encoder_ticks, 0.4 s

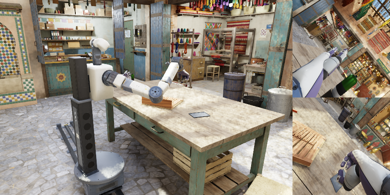R joints 54 61 -13 92 68 -96 1, 558 -459 252, 0 0 -100, 99 17 0, 2, tips 17 35 106, 18 59 108, 6 43 74, -10 40 66, -21 39 60. L joints 43 37 6 37 132 -49 -17, 729 516 169, 59 -79 18, -77 -62 -16, 47, tips 69 -88 86, 34 -144 96, 5 -156 99, -23 -148 93, -49 -122 84. Torso joints 579. Base. Camera -694 -1506 609, 62 74 -28, 77 -64 -1
2659,2740,1900,3095,2823,958,2060,2,17,35,106,18,59,108,6,43,74,-10,40,66,-21,39,60,2537,2464,2118,2466,3551,1486,1858,47,69,-88,86,34,-144,96,5,-156,99,-23,-148,93,-49,-122,84,579,0,0,2048

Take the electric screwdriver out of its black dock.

2661,2740,1899,3094,2823,957,2059,1,17,35,106,18,59,107,6,43,74,-10,40,66,-21,39,60,2486,2442,2099,2572,3563,1561,1879,48,69,-88,86,34,-146,93,5,-157,98,-23,-147,94,-49,-123,82,579,0,0,2048
